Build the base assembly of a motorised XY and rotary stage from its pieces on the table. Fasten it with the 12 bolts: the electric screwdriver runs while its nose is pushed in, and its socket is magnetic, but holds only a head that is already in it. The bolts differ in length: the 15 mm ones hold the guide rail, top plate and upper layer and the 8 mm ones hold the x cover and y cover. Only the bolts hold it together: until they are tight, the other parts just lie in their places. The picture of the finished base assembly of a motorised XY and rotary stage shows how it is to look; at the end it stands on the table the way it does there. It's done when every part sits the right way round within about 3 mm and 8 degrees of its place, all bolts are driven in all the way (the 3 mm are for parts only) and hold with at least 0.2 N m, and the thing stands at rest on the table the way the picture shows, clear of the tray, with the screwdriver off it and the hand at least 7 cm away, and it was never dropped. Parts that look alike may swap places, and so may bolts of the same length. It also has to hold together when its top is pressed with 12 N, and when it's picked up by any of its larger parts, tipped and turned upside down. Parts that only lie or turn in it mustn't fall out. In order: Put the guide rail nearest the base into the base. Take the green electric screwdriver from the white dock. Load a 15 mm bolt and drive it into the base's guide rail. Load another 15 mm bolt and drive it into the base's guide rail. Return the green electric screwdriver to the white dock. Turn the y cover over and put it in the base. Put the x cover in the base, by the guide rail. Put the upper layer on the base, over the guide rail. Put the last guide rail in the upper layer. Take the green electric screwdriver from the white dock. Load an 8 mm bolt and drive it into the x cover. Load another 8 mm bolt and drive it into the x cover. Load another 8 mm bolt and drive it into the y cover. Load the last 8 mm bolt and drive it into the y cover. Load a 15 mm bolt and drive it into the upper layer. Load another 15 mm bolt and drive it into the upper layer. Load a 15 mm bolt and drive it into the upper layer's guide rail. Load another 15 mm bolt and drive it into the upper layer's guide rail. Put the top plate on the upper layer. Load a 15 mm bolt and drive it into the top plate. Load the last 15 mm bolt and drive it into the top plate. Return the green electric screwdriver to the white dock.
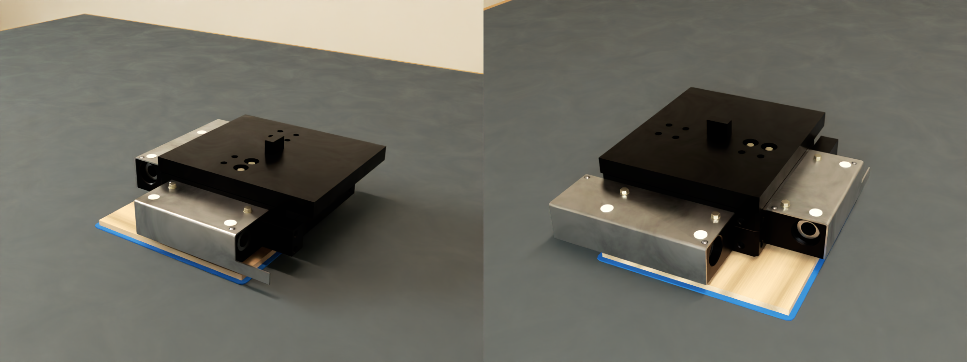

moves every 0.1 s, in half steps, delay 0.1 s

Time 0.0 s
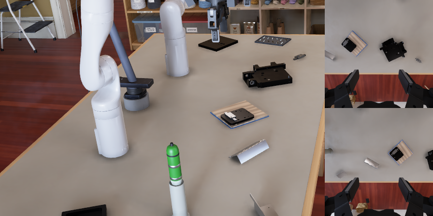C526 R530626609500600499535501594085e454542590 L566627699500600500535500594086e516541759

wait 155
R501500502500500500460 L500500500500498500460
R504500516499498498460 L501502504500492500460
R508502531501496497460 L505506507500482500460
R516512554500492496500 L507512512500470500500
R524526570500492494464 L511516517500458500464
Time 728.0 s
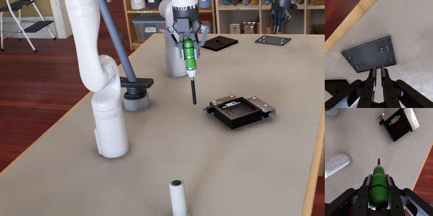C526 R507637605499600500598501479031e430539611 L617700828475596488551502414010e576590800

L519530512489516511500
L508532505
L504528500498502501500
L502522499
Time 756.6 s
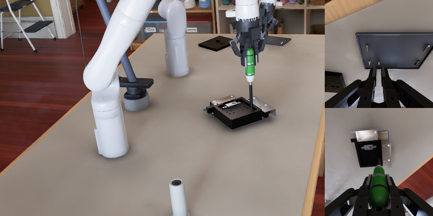C526 R556662642500600497594501533031e495557600 L599708833480594473579500439010e571587807

R500510500
R500514500
R500512500
R500516500
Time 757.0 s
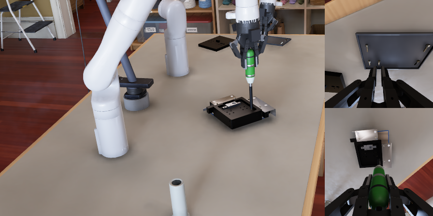C526 R556664642500600497594501533031e496558600 L599708833480594473579500439010e571587807

hold
R500512500
R500512500
hold
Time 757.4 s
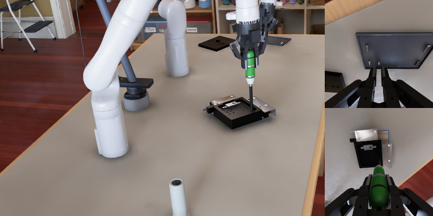C526 R556664642500600496594501533031e496558600 L599708833480594473579500439010e571587807

R500512500
hold
hold
hold
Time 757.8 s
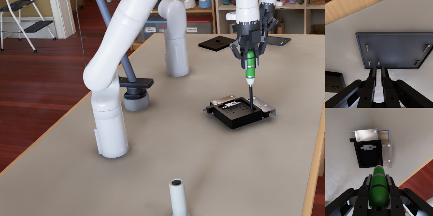C526 R556665642500600496594502533031e497558601 L599708833480594473579500439010e571587807

R500512500
hold
R500514500 L500502500
L499506498
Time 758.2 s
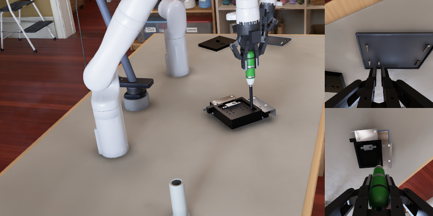C526 R556665642500600496594502533031e497558601 L599708833480594473579500439010e571587807

L499510498
L499510498
L500508500
R500514500 L500506500
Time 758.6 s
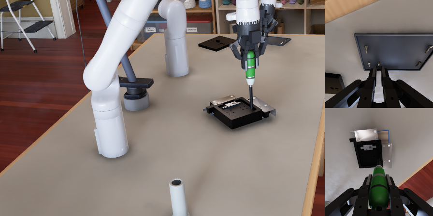C526 R556665642500600496594502533031e497558601 L599710832480594473579500439010e571588808

L500506500
L500504500
hold
L500502500
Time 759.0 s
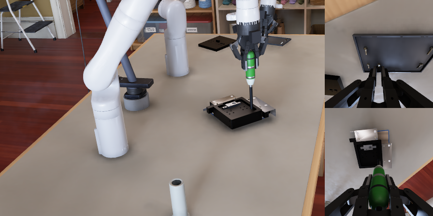C526 R556665642500600496594502533031e497558601 L599711832479594473579500439010e572588808

R499514498
hold
hold
hold
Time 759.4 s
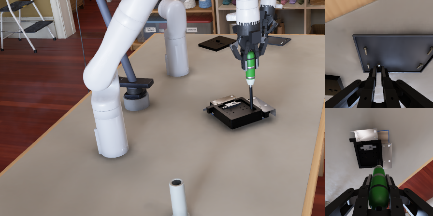C526 R556665642500600497594502533031e497558600 L599711832480594473579500439010e572588808

L500502500500500500495
L500502500500500500495
L500502500500500500495
R498514501
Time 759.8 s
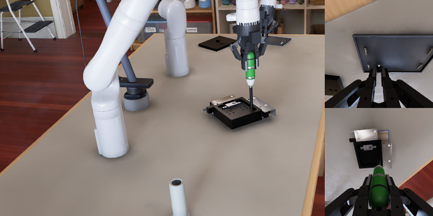C526 R556666642500600497594502533031e497558600 L599711832480594473579500439005e572588808

hold
hold
hold
R500514500
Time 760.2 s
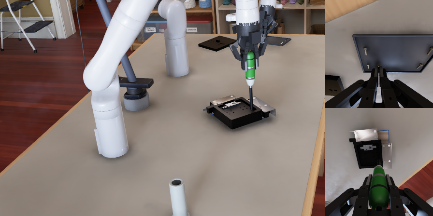C526 R556666642500600496594501533031e497558601 L599711832480594473579500439003e572588808

hold
hold
hold
hold
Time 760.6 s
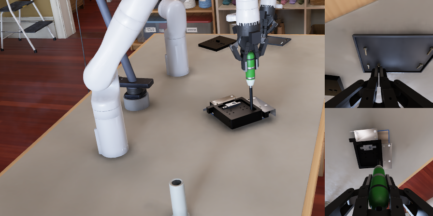C526 R556666642500600496594502533031e497558601 L599711832480594473579500439003e572588808

R499514498
hold
hold
hold
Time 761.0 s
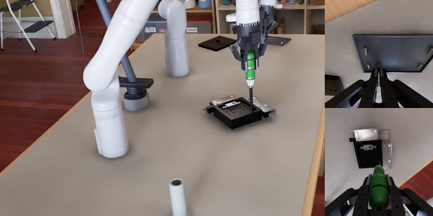C526 R556666642500600497594501534031e497558600 L599711832480594473579500439003e572588808

hold
hold
hold
hold
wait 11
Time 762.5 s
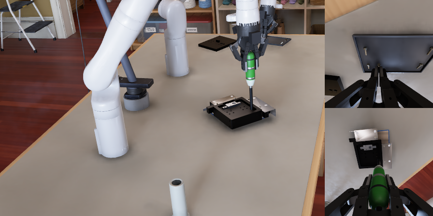C526 R556666642500600496594501533031e497558600 L599711832480594473579500439003e572588808

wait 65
L500500500
L500498500
L500488500
R500512500 L500476500
R500502500 L502462493497506499500
R500490500 L499460481496512500500
